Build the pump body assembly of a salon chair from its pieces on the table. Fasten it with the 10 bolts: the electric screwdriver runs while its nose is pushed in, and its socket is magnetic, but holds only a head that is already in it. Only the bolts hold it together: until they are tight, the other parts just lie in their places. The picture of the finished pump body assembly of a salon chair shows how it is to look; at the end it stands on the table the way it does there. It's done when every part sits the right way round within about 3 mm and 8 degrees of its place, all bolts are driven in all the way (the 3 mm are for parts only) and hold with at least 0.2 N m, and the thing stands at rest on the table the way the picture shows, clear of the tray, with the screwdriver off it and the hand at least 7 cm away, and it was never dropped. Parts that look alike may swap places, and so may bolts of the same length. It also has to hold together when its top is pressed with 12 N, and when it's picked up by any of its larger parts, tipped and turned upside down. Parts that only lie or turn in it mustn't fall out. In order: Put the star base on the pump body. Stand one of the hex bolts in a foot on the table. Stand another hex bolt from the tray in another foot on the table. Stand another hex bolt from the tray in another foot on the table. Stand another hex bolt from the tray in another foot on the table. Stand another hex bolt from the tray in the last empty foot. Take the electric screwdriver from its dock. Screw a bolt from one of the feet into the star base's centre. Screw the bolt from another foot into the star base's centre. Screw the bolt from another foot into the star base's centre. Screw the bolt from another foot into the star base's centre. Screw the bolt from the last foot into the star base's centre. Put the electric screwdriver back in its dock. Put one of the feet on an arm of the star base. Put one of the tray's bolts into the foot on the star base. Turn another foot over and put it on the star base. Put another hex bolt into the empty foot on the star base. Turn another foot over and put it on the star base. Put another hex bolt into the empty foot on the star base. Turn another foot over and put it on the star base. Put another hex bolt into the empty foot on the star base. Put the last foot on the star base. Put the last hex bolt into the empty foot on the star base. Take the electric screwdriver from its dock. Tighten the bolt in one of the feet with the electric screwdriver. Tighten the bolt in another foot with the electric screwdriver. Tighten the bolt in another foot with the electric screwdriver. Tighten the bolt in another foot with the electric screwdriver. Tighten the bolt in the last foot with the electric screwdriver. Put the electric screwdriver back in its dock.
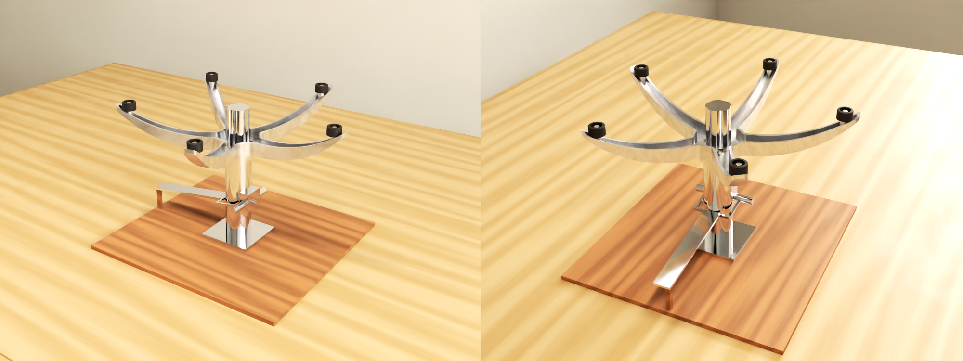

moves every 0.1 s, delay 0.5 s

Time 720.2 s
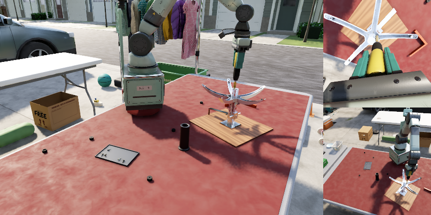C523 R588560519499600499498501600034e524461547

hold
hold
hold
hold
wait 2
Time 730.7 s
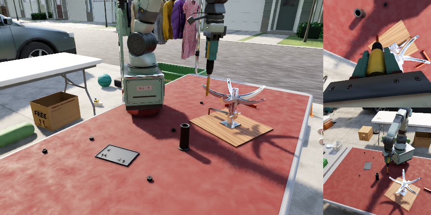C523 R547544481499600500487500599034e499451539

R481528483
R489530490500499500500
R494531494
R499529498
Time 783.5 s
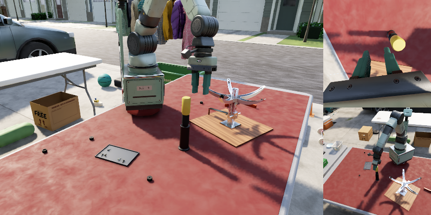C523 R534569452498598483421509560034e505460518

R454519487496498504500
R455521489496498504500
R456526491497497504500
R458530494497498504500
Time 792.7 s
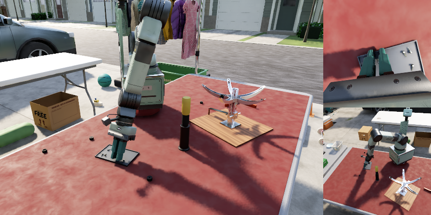C523 R458630435479591463413500550014e494501473

hold
hold
hold
hold
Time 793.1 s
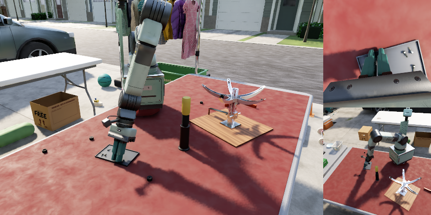C523 R458631435479591463413500550010e494502473

hold
hold
R500500500500500500497
hold
R500500500500500500497
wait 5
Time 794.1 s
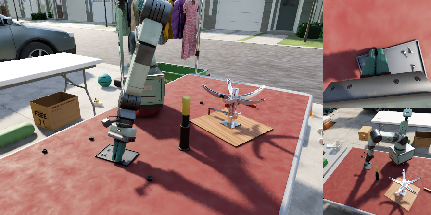C523 R458632435479591463413500550006e494502473

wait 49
R500499500
R500496500500501500500
R500493501500502500500
R501492503500504500500
R501494505500506500500
R501497506500509500500
R500500506500509500500
R500503506500508500500
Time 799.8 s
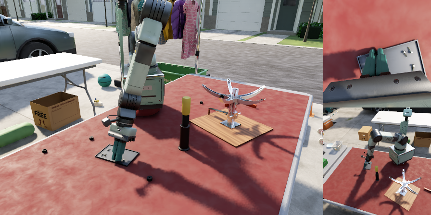C523 R458630435479591463414500550006e494501473

R501504504500505500500
R501504502
R500503501500501500500
hold
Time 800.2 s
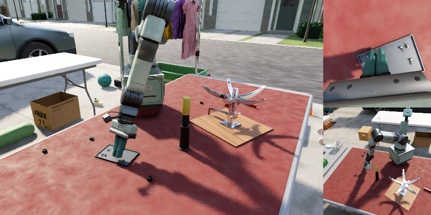C523 R458628437475591466419500559006e497499475

hold
hold
hold
hold
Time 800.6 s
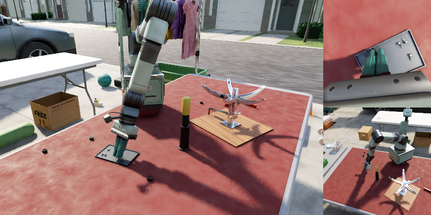C523 R458630438473591467423500564006e499501475

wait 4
R500501500
R500502500
R500503500
R500503500
R500503500
R500503499
hold
R500500500
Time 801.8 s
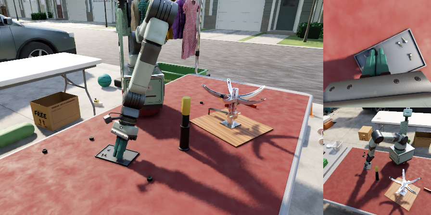C523 R458630438473591467423500564006e499501474

hold
hold
hold
hold
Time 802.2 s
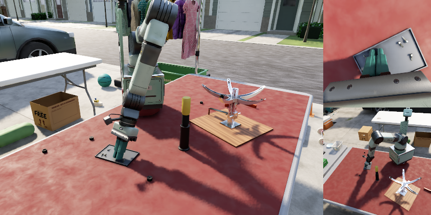C523 R458632438473591468423500564006e499502474

hold
R500500500500500500504
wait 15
R500497499
R500494500501500500524
R500493500503501499500
R500493501506501497500
R499494501509501495500
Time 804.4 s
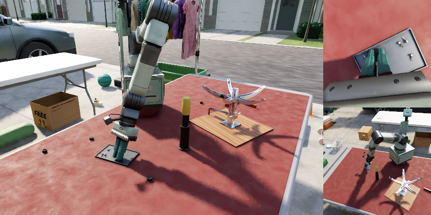C523 R458632439473591467423500564010e499502474

R499495501512501493500
R500498501513501490500
R500499500513501488500
R500499500511500488500
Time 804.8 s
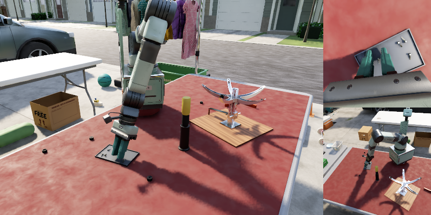C523 R458629438474592470424499564028e498500475

R500498499509499489500
R501499500507499491500
R501499500504500493500
R501499500502500496500
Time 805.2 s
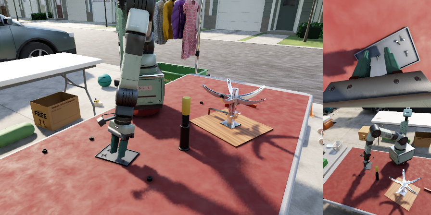C523 R458628439484598486424497565034e482495474

hold
hold
hold
hold
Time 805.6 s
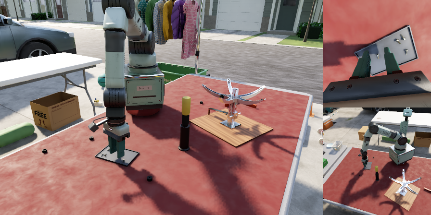C523 R458627439498600499423499564034e462495475

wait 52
R500501500500500500495
R500502500
R500504500500501500500
R501505500500501500505
R501505501500501500505
R501505500500501500505
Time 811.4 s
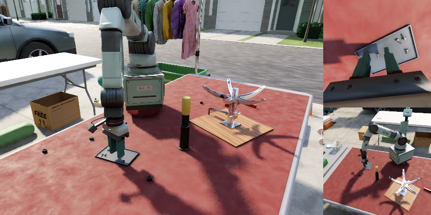C523 R458627439500600499424500564034e458495476

R500505500500501500505
R500504500500501500505
R499504500500501500505
R500504500500500500505
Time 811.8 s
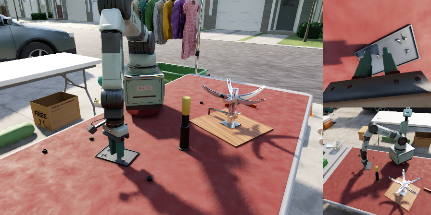C523 R458628439500600499424500565028e459496475

R500504500
R500504500
R499505500
R500504500
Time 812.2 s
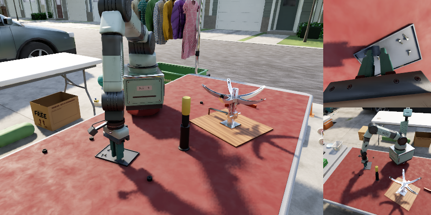C523 R459630439500600500425500566018e459498474

R500503500500500500503
R500500500
hold
R500500500500500500496
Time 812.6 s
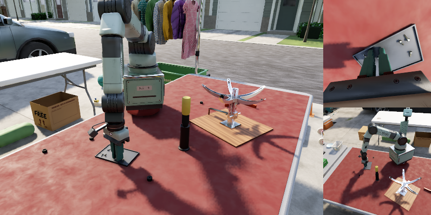C523 R459632439500600500425500566013e459499474

hold
hold
hold
hold
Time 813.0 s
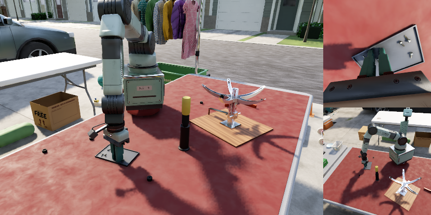C523 R458633439500600500425500566016e459500473

hold
R500500500500500500488
hold
hold
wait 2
